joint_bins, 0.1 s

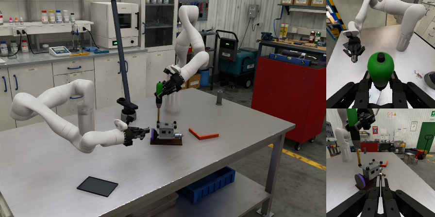R joints -62 87 -61 106 -15 49 125, 448 -202 141, 0 100 -9, 100 0 0, 2. L joints 17 21 0 116 -67 64 -49, 344 -27 277, -21 -81 -55, -97 25 0, 34. Camera 1560 -1043 804, -71 61 -36, 64 77 4

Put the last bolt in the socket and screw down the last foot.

128 128 128 128 128 128 128 0 128 128 128 128 128 128 128 1
